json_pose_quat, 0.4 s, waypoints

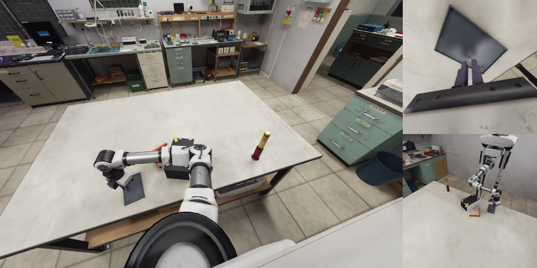R 615 252 43, -7 5 -100, -59 -81 0, 10. Base. Head -17 47. Camera 246 -24 718, 66 -20 -73, -29 -96 0
{"arm": {"position": [0.615, 0.252, 0.043], "rotation": [0.014, -0.951, 0.308, 0.039], "gripper": 0.010}, "base": [0.000, 0.000, 0.000], "head": [-0.298, 0.813]}

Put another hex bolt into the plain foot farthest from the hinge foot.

{"arm": {"position": [0.624, 0.247, 0.015], "rotation": [0.015, -0.949, 0.314, 0.040]}, "head": [-0.296, 0.813]}
